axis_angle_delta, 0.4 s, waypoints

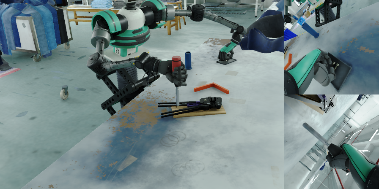R 786 -380 222, 92 -38 -10, 36 91 -19, 0, tips 37 65 102, 19 34 73, 5 33 73, -9 28 70, -21 27 69. L 491 429 2, 4 6 -100, 59 80 7, 3, tips 17 -34 106, 18 -60 108, 7 -44 74, -10 -40 66, -21 -39 60. Base. Camera 1503 -1265 720, -67 61 -43, 70 71 -9

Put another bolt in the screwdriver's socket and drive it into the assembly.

right position: 0.0 0.0 0.1; rotation: 0.41 0.91 0.00 0.4; thumb: -0.3 0.8 -0.5; index: 0.2 1.0 -2.1; middle: 0.0 1.0 -1.8; ring: -0.2 1.2 -2.1; little: -0.1 1.4 -2.2
left position: -0.1 -0.5 -0.1; gripper: 0.4; thumb: 0.0 0.0 0.0; index: -0.1 0.0 0.0; middle: 0.0 0.0 0.0; ring: 0.0 0.0 0.0; little: 0.0 0.0 -0.1
base: 0.0 0.0 0.0
